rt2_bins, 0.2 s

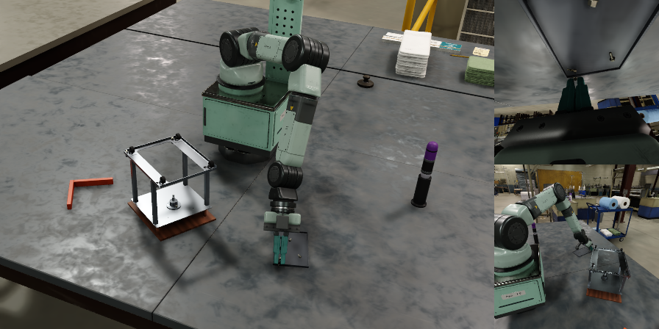R 526 319 26, 59 21 -78, -33 95 0, 6. Camera 1627 648 1026, -79 -31 -53, -39 92 4

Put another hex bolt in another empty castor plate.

0 128 126 133 128 130 126 239
